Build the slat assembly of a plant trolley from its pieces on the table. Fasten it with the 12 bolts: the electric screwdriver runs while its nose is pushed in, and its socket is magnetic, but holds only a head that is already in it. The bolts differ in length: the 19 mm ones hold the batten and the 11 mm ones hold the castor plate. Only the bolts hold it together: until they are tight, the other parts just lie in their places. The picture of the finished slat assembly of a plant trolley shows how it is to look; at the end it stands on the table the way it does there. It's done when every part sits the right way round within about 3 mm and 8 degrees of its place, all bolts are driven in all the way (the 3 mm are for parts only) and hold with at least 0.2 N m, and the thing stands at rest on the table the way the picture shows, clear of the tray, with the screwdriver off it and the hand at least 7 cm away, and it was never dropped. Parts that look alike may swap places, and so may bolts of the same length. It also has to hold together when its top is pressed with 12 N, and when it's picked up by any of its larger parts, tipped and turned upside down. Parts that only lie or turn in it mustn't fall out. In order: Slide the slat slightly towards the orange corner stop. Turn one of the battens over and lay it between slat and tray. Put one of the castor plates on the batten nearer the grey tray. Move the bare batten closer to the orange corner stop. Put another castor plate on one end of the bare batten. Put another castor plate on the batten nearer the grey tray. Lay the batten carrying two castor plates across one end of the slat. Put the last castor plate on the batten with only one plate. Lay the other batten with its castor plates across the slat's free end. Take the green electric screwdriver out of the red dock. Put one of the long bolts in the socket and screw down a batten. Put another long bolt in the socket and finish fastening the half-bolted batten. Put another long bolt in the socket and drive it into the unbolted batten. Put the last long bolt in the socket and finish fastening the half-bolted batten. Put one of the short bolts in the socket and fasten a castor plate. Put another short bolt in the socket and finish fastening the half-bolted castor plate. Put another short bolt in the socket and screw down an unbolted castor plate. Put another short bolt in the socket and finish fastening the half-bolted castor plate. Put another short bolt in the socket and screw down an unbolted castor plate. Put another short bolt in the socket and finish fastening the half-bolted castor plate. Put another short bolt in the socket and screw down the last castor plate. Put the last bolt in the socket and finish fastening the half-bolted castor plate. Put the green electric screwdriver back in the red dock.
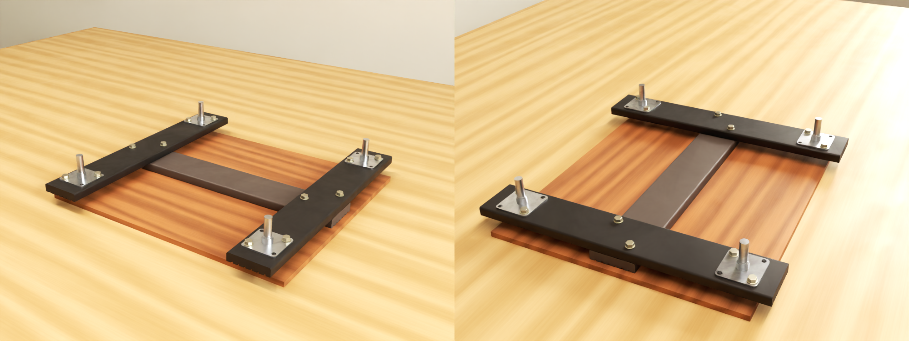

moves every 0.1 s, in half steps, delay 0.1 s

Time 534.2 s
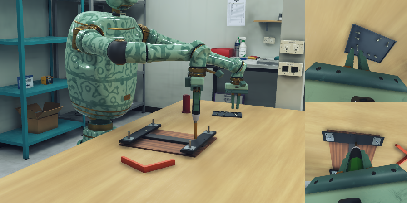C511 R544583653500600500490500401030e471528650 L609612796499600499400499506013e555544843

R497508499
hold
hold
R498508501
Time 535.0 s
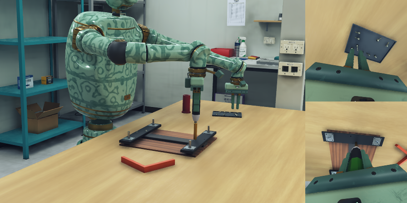C511 R544583653500600500490500401030e471529650 L609612796499600499400499506013e555544843

hold
R498510501
R498508501
hold
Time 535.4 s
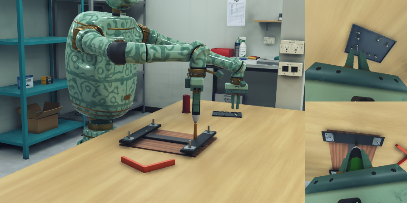C511 R544584653500600500490500401030e471529650 L609612796499600499400499506013e555544843

R497508499
hold
hold
R498508501
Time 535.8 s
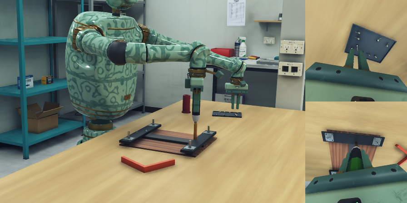C511 R544584653500600500490500401030e471529650 L609612796499600499400499506013e555544843

hold
R498510501
hold
hold
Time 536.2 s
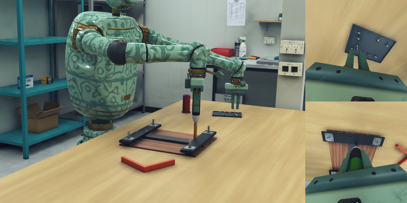C511 R544584653500600500490500401030e471529650 L609612796499600499400499506013e555544843

hold
hold
hold
hold
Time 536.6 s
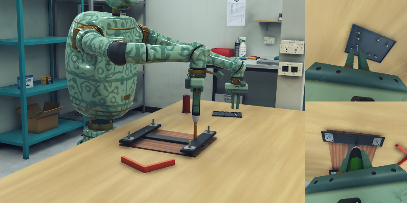C511 R544584653500600500490500401030e471529650 L609612796499600499400499506013e555544843

R497510499
hold
hold
hold
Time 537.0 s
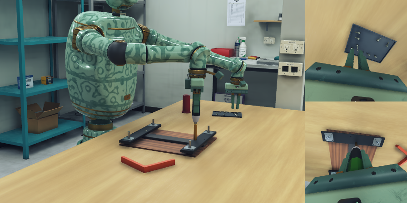C511 R544584653500600500491500400030e471529650 L609612796499600499400499506013e555544843

hold
hold
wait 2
Re500526504
hold
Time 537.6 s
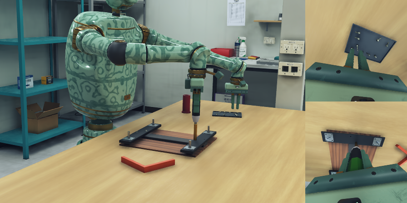C511 R544584653500600500490500401030e471529650 L609612796499600499400499506013e555544843

R498506501
R500500500
R500494500
R500486500
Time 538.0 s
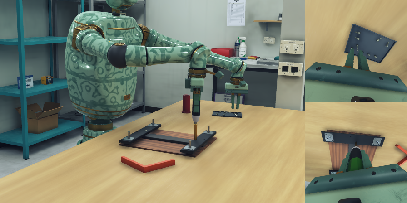C511 R544584653500600500490500401030e471532651 L609612796499600499400499506013e555544843

R497486499
hold
hold
hold
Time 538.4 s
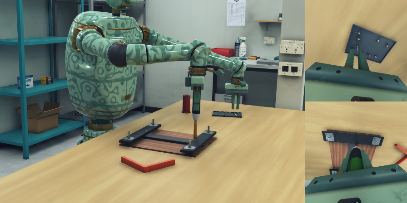C511 R544582653500600500490500401030e471531650 L609612796499600499400499506013e555544843

R501498502
hold
hold
hold
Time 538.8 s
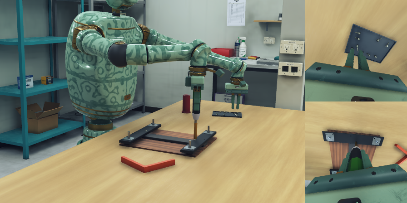C511 R544582653500600500490500401030e471531651 L609612796499600499400499506013e555544843

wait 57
L499498498
L498500494
L499502491500498500500
L498504489
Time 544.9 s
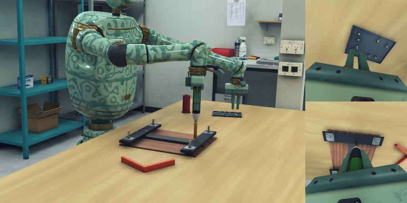C511 R544582653500600500490500401030e471531651 L609613795499600499400499505013e555544842

L498504489499496498500
L498502489
L498502489
L498502489502498499500
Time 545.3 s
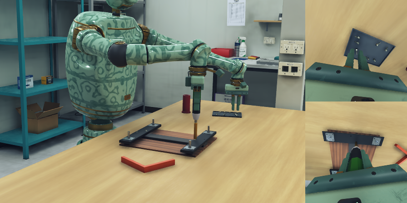C511 R544582653500600500490500401030e471531651 L609614793500600499400500503013e555544841

L497504492
L498506497
L497508499
L498508501
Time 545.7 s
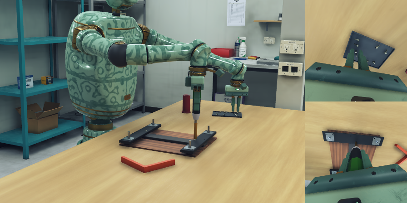C511 R544582653500600500490500401030e471531651 L609615792500600500400500502013e555545839

L500508500
L501508502
L499506503
L497506502
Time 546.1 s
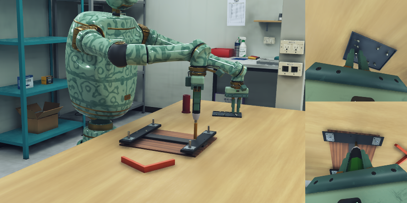C511 R544582653500600500490500401030e471531651 L609617792500600500400500502013e555546838

hold
hold
L500498500500500500497
hold
